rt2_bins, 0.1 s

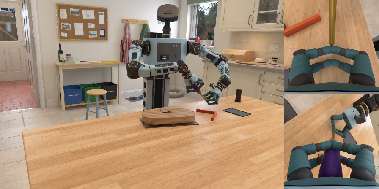R 375 104 894, -10 65 -75, 46 70 55, 0, tips 19 -7 105, 19 6 103, -19 13 107, -19 -13 108. L 361 199 786, 11 -70 -71, -99 -17 1, 0, tips 19 4 108, 19 -4 108, -19 -6 109, -19 6 109. Base. Camera 1640 -727 1228, -92 31 -25, 32 95 2

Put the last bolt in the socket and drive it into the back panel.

0 128 128 128 130 124 133 255 128 128 128 128 128 128 128 128 128 128 128 128 128 128 128 128 128 128 255 128 128 128 128 128 128 128 128 128 128 128 128 128 128 128
